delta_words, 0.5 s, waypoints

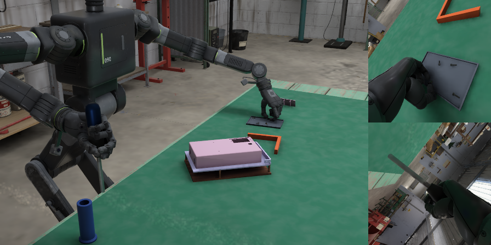R -198 426 903, 27 8 -96, 95 12 28, 0, tips 16 47 122, 23 58 124, 6 53 124, -10 37 76, -22 36 73. L 369 718 1837, -3 100 4, -56 -5 83, 5, tips 18 -33 106, 18 -61 108, 6 -43 74, -10 -40 66, -22 -39 59. Base. Camera 719, 0 37 93, 100 1 0

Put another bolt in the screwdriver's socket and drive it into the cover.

R right 0 tipaway 0 open 1t500506497i500498499m500497499r500504490l501503486 L left 1 down 1 tipaway 0 close 5t500496501i501507500m500500500r500500500l500500500 B500500500
